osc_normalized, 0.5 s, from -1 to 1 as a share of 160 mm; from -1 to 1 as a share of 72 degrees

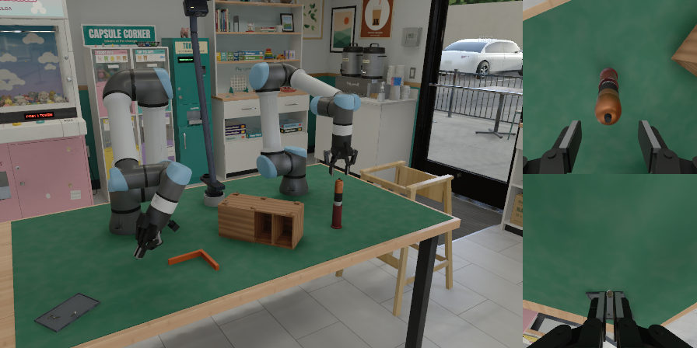R 500 -476 119, -6 -49 -87, 96 22 -19, 6. L 492 332 249, 0 0 -100, -34 -94 0, 55. Camera 1676 -737 758, -81 48 -32, 51 86 0

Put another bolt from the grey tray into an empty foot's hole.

[-0.087, 0.697, 0.178, 0.197, 0.098, 0.081, 0.91, 0.000, 0.000, 0.000, 0.000, 0.000, 0.000, -0.29]
